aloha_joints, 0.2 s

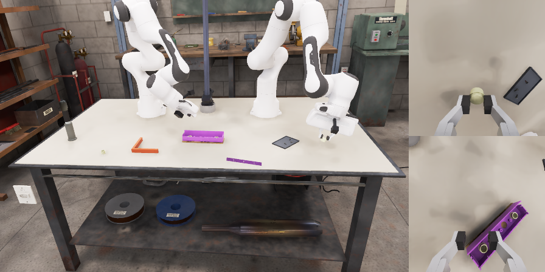R joints 0 13 36 144 59 41 22, 366 -39 118, -37 56 -74, 67 72 21, 32. L joints -38 23 8 131 25 32 -57, 515 592 70, 9 -27 -96, -10 -96 26, 19. Camera 1770 240 674, -89 -14 -43, -13 99 -5
[-0.664, 0.409, 0.144, 2.286, 0.434, 0.552, -1.003, 0.24, -0.009, 0.225, 0.629, 2.521, 1.037, 0.714, 0.381, 0.40]

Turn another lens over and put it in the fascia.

[-0.700, 0.376, 0.243, 2.340, 0.575, 0.584, -1.081, 0.00, -0.106, 0.209, 0.627, 2.516, 1.245, 0.903, 0.342, 0.40]
